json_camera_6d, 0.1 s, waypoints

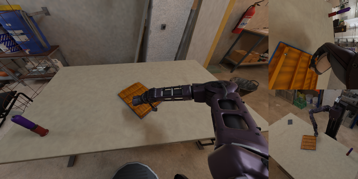R 25 101 664, 7 20 98, -97 23 2, 0, tips 15 34 90, 16 45 91, 6 37 56, -8 35 50, -18 34 45. Base. Head -5 45. Camera 632, 0 -70 -71
{"arm": {"position": [0.025, 0.101, 0.664], "rotation": [0.220, 0.952, -0.213, -0.973, 0.230, 0.021], "gripper": 0.000, "thumb": [0.015, 0.034, 0.090], "index": [0.016, 0.045, 0.091], "middle": [0.006, 0.037, 0.056], "ring": [-0.008, 0.035, 0.050], "little": [-0.018, 0.034, 0.045]}, "base": [0.000, 0.000, 0.000], "head": [-0.091, 0.794]}

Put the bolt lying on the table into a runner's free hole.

{"arm": {"position": [0.021, 0.098, 0.666], "rotation": [0.194, 0.964, -0.183, -0.978, 0.204, 0.039], "gripper": 0.000, "thumb": [0.015, 0.035, 0.089], "index": [0.016, 0.044, 0.089], "middle": [0.006, 0.038, 0.055], "ring": [-0.008, 0.035, 0.050], "little": [-0.017, 0.034, 0.046]}, "base": [0.000, 0.001, -0.001], "head": [-0.103, 0.792]}
